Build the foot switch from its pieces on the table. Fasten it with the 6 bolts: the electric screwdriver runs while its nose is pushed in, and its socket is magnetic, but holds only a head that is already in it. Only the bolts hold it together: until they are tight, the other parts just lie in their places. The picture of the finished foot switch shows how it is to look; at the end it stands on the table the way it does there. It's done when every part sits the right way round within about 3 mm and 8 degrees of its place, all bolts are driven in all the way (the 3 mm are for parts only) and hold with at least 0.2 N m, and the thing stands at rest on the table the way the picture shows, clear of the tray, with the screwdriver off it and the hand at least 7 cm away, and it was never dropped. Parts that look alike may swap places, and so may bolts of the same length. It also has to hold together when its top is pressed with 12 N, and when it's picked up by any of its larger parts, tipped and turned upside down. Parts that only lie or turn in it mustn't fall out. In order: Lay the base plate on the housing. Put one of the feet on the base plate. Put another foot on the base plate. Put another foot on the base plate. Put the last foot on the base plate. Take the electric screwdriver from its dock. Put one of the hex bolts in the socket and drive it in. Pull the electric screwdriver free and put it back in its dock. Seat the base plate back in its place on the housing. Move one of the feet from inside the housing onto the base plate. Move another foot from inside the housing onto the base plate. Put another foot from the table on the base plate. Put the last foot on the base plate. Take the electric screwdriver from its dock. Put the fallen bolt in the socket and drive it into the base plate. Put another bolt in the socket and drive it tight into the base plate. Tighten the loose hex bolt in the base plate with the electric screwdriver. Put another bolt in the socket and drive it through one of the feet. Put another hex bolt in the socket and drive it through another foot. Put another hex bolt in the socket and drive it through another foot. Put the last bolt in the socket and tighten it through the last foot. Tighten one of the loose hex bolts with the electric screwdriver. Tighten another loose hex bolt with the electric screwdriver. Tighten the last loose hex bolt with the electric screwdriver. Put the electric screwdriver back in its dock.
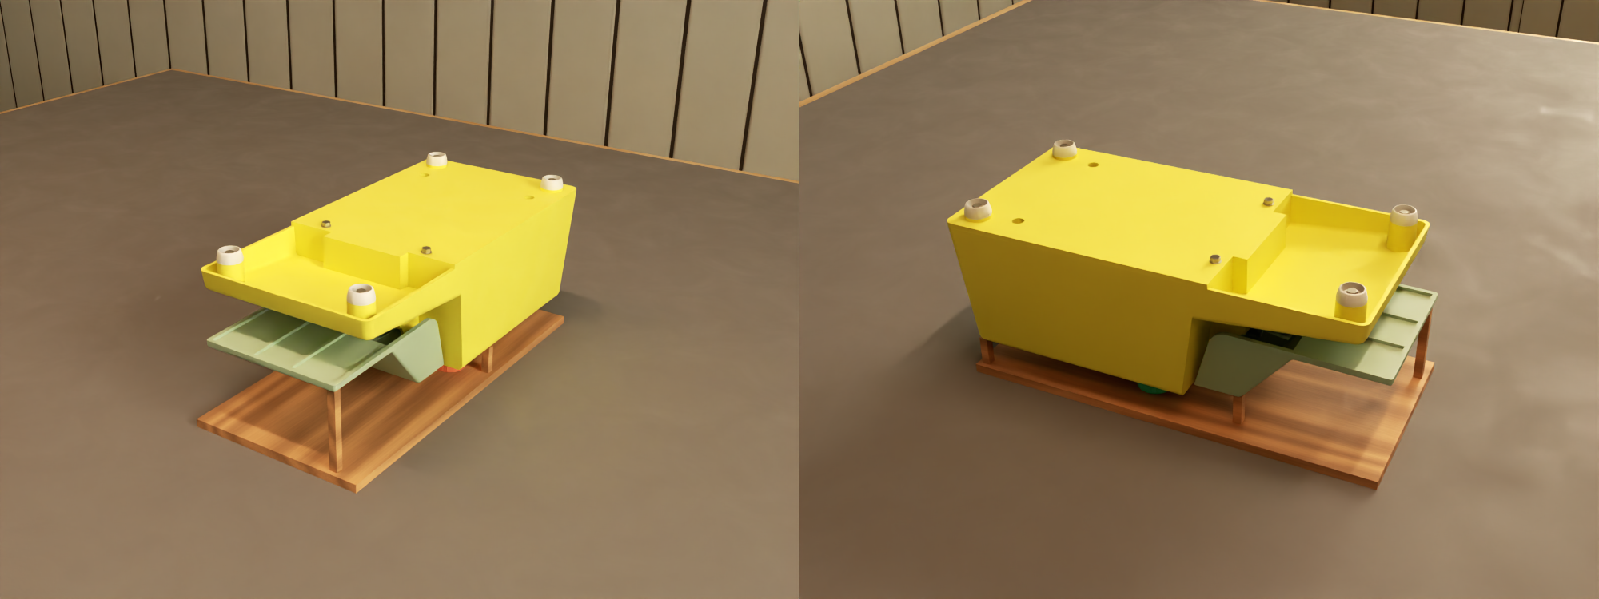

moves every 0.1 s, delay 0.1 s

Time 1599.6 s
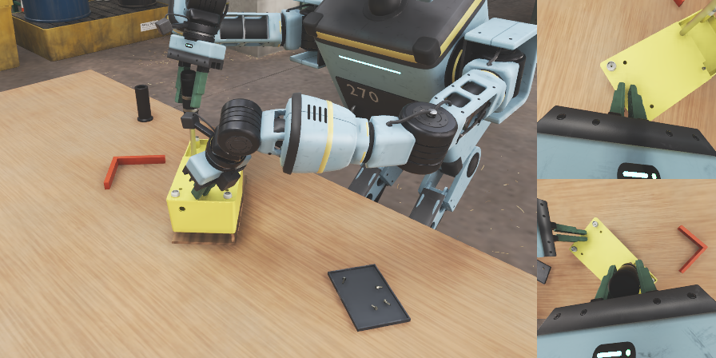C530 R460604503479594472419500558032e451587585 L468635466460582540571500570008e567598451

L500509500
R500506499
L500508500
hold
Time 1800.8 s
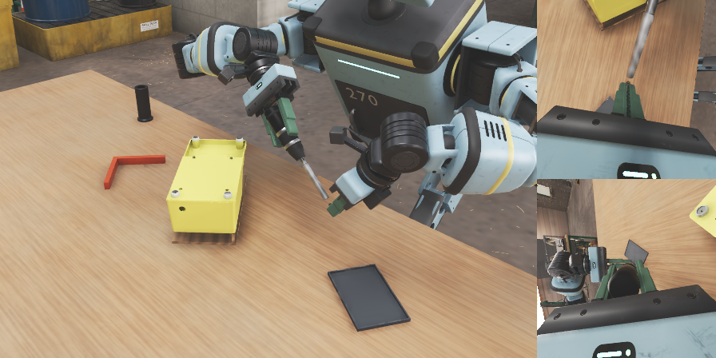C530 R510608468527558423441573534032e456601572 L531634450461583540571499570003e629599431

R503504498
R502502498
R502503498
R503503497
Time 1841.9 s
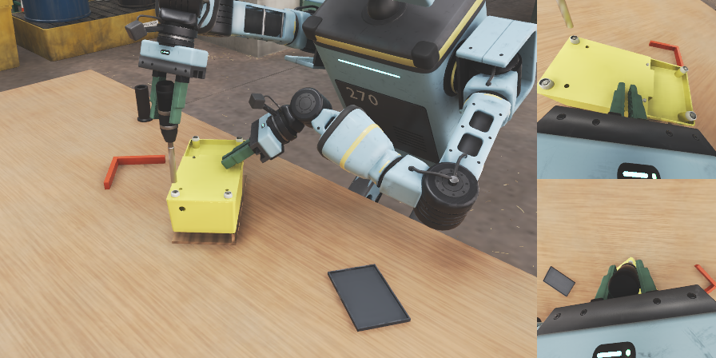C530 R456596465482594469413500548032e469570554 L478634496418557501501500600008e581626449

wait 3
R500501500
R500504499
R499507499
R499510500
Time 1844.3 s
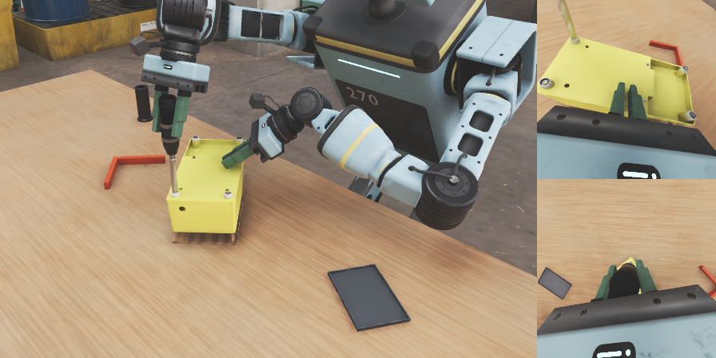C530 R456602465482593468412499548032e467574556 L478634496418557501501500600008e581626449

hold
hold
hold
R499506500
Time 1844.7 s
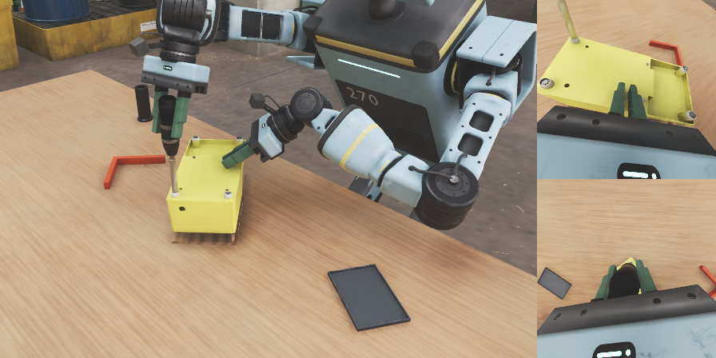C530 R456603465482593469412499548032e467574555 L479634496418557501501500600008e581626448

R499507500
hold
hold
R500506499 L500509499
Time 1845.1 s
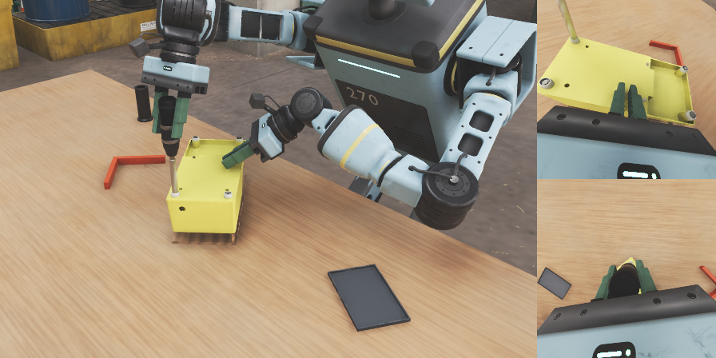C530 R456603465482593468412500548032e467575556 L479634496418558501501500600008e581626448

R500507499
L500508499
hold
hold
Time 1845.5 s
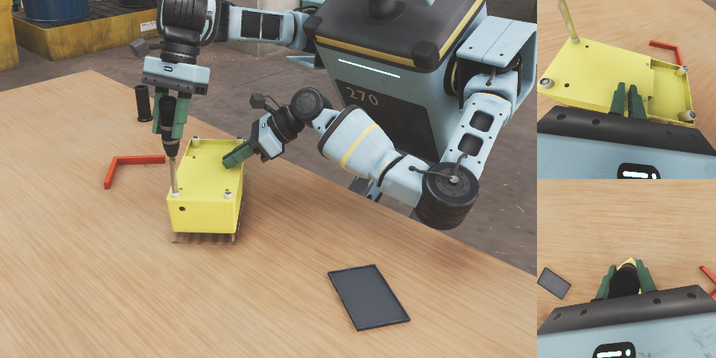C530 R456603465482593468412499548032e467575556 L479634496418557501501500600008e581626448

hold
hold
hold
Le499542526
R499505499
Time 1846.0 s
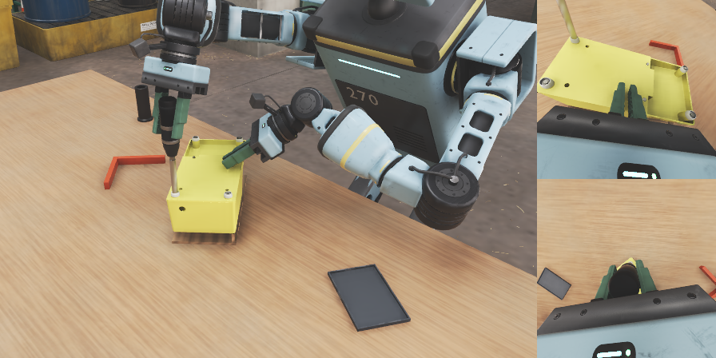C530 R456603465482593468412499548032e467575556 L479634495418558500501501600008e581626448

R499502499
R499498499
R500496499
R500493500
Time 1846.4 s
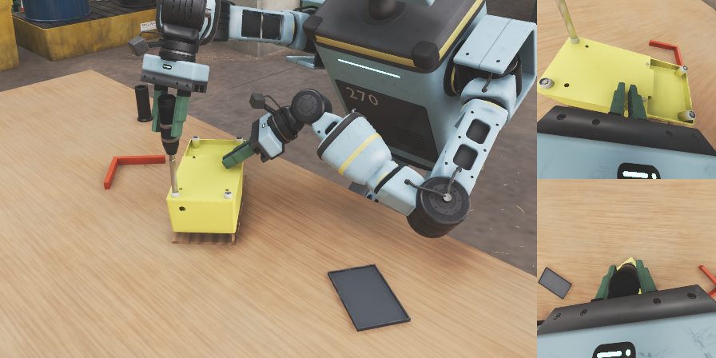C530 R456602464482593469412499548032e467574555 L479634496418557501501500600008e580636455

R500487500
R500487500
hold
hold
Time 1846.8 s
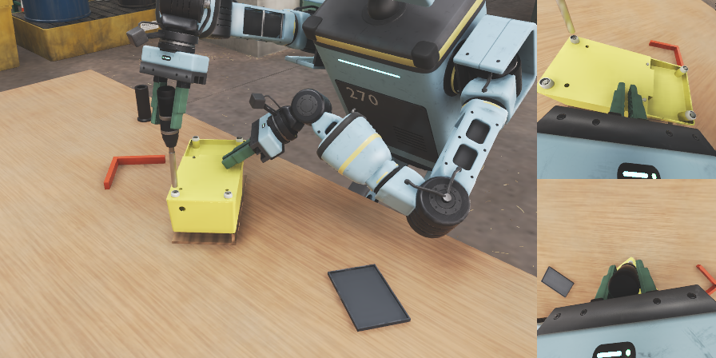C530 R456598465482594469412499548032e469572554 L479634496418557501501500600008e580636455

R499500500
hold
hold
hold
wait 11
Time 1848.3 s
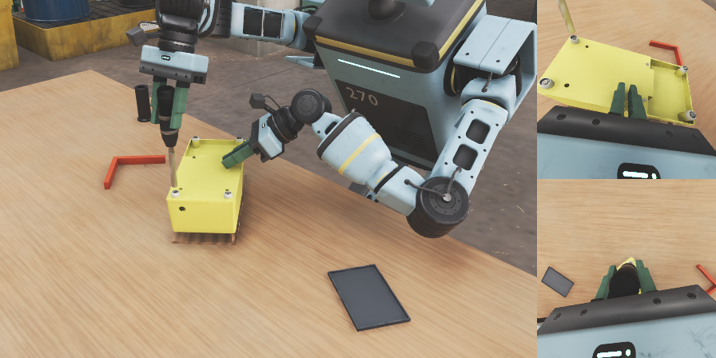C530 R456598465482594469412500548032e469572554 L479634496418557501501500600008e580636455

hold
hold
hold
hold
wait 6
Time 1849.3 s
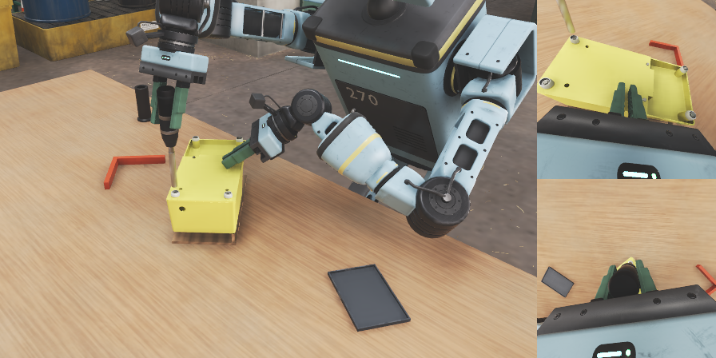C530 R456598465482594469412500548032e469572554 L479634496418557501501500600008e580636455

hold
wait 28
Le500495496
Le500483488
Le501473483
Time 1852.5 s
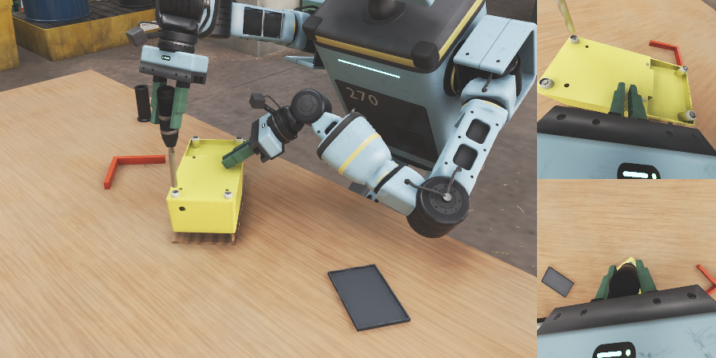C530 R456598465482594469412500548032e469572554 L479634496418557501501500600008e580635454

Le501470483
Le500469485
L500508499e499469487
Le499468489
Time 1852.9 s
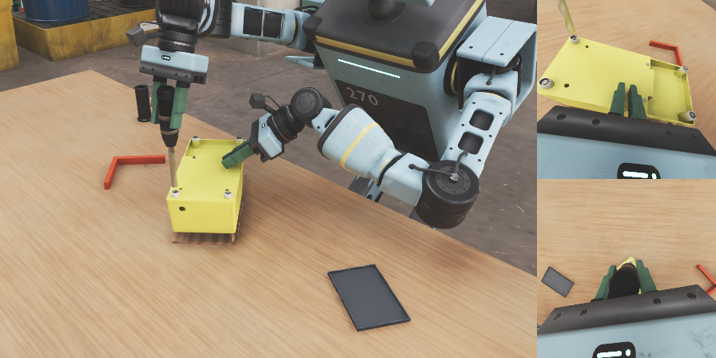C530 R456598465482594469412500548032e469572554 L478634496418557500501500600008e580623447

Le499467491
Le499476494
hold
hold
